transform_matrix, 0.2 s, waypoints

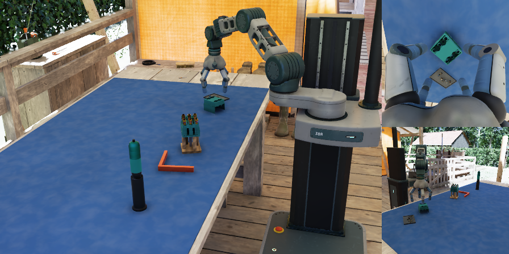R -288 -528 113, 0 -1 -100, -50 -87 1, 111, tips 0 -65 158, 65 0 158, 0 65 158, -65 0 158. Base. Camera 1767 15 823, -87 -28 -40, -30 95 -3
matrix: 0.867 -0.498 -0.004 -0.288 -0.498 -0.867 -0.008 -0.528 0.000 0.009 -1.000 0.113; gripper: 0.111; thumb: 0.000 -0.065 0.158; index: 0.065 0.000 0.158; middle: 0.000 0.065 0.158; ring: -0.065 0.000 0.158
base: 0.000 0.000 0.000

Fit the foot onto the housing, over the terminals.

matrix: 0.867 -0.498 -0.004 -0.278 -0.498 -0.867 -0.007 -0.526 0.000 0.008 -1.000 0.098; gripper: 0.112; ring: -0.066 0.000 0.158
